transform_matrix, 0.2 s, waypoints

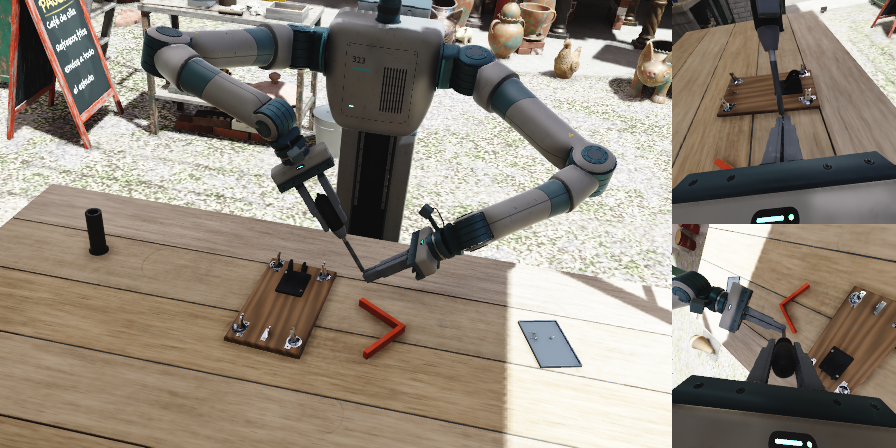R 598 -19 228, 1 54 -84, 29 -80 -52, 33. L 597 75 97, 0 -78 -62, -100 0 0, 2. Base. Camera 1760 149 982, -83 -12 -54, -19 98 8
right matrix: 0.956 0.294 0.010 0.598 0.242 -0.805 0.542 -0.019 0.168 -0.516 -0.840 0.228; gripper: 0.033
left matrix: -0.002 -1.000 -0.002 0.597 -0.623 0.003 -0.782 0.075 0.782 -0.001 -0.623 0.097; gripper: 0.002
base: 0.000 0.000 0.000

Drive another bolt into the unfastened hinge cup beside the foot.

right matrix: 0.955 0.296 0.012 0.597 0.261 -0.861 0.436 -0.004 0.140 -0.414 -0.900 0.236; gripper: 0.023
left matrix: -0.003 -1.000 -0.002 0.597 -0.620 0.003 -0.785 0.074 0.785 -0.001 -0.620 0.098; gripper: 0.000
